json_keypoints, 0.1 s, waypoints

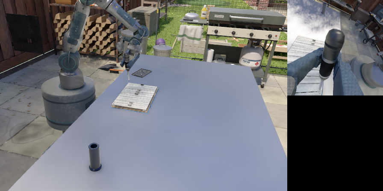R 388 -8 189, -21 -76 -62, -98 16 14, 27. Base. Camera 831 -1269 668, -21 87 -45, 97 26 4
{"arm": {"points": [413.5, 82.7, 263.2, 411.1, -11.9, 185.8, 365.6, -4.6, 192.3]}, "base": [0.0, 0.0, 0.000]}

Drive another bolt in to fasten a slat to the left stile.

{"arm": {"points": [412.3, 3.3, 253.8, 386.3, -97.6, 193.4, 367.2, -91.8, 195.3]}, "base": [0.1, 0.8, 0.000]}
